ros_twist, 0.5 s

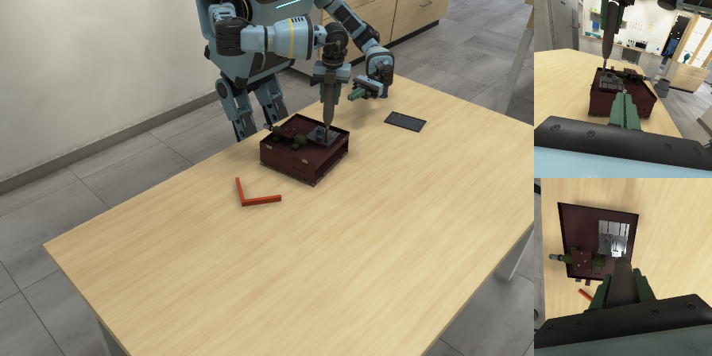R 531 -233 1033, 1 0 -100, 87 50 1, 36. L 461 1 924, -2 -100 -9, -100 2 1, 2. Base. Camera 1332 -1324 1768, -55 55 -62, 71 70 0

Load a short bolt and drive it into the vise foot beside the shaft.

right_twist: {linear: {x: 0.001, y: 0.001, z: -0.006}, angular: {x: 0.00, y: 0.00, z: 0.00}}
right_gripper: {position: 0.000}
left_twist: {linear: {x: 0.000, y: 0.000, z: 0.000}, angular: {x: 0.00, y: 0.00, z: 0.00}}
left_gripper: {position: 0.000}
cmd_vel: {linear: {x: 0.000, y: 0.000}, angular: {z: 0.000}}
